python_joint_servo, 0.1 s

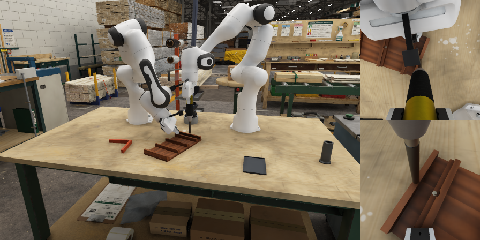R joints 2 28 45 146 120 19 -178, 292 -17 40, -10 67 -74, 99 16 1, 0. L joints 51 -21 4 158 2 42 -37, 275 54 223, 0 0 -100, -100 0 0, 35. Camera 1548 340 538, -92 -25 -31, -25 97 -2
right.servo_j([0.032, 0.486, 0.791, 2.545, 2.091, 0.334, -3.102])
right.gripper.move(0.000)
left.servo_j([0.896, -0.358, 0.064, 2.763, 0.041, 0.733, -0.650])
left.gripper.move(0.035)

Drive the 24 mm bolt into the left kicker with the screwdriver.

right.servo_j([0.041, 0.499, 0.779, 2.539, 2.099, 0.331, -3.117])
right.gripper.move(0.005)
left.servo_j([0.896, -0.350, 0.066, 2.770, 0.039, 0.716, -0.649])
left.gripper.move(0.027)
